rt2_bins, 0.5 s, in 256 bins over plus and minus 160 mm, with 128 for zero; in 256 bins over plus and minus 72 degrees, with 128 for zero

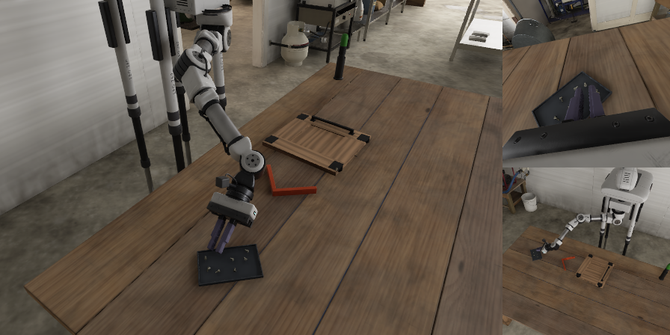R 739 -639 38, 12 -86 -49, -99 -14 0, 12. Base. Camera 1105 -1034 672, -45 66 -60, 83 56 0

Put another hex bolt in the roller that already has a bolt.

0 132 106 118 128 128 131 228 128 128 128
